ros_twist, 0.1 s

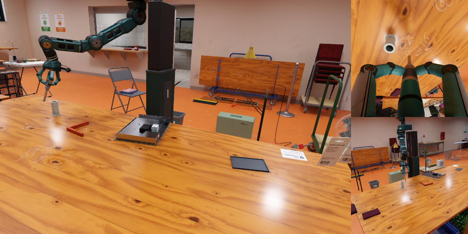R 367 503 202, 11 31 -94, -6 95 31, 24, tips 0 -20 136, 18 10 137, -17 10 136. Base. Camera -841 1350 494, 38 -86 -34, -91 -42 5

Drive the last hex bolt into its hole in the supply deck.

twist: {linear: {x: -0.037, y: -0.054, z: 0.000}, angular: {x: -0.42, y: 0.00, z: 1.22}}
gripper: {position: 0.009}
thumb: {thumb_x: 0.000, thumb_y: 0.000, thumb_z: 0.000}
index: {index_x: -0.010, index_y: 0.000, index_z: 0.000}
middle: {middle_x: 0.000, middle_y: 0.000, middle_z: 0.000}
cmd_vel: {linear: {x: 0.000, y: 0.000}, angular: {z: 0.00}}
